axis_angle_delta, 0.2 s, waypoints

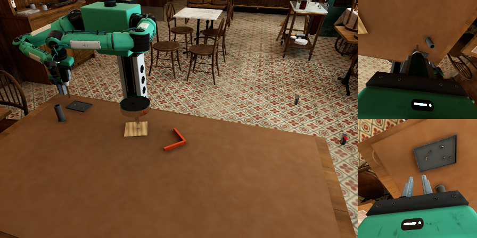R 420 -227 108, 0 -1 -100, 15 99 -1, 24. L 591 -3 327, -14 -21 -97, 19 -96 18, 33. Base. Camera 1483 879 864, -78 -23 -59, -29 96 0

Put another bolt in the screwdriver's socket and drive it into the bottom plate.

right position: -1.3 2.9 -3.7; rotation: 0.00 0.01 -1.00 7.0
left position: 1.1 4.9 1.3; rotation: -0.24 0.47 0.85 10.6; gripper: 0.0
base: 0.0 0.0 0.0
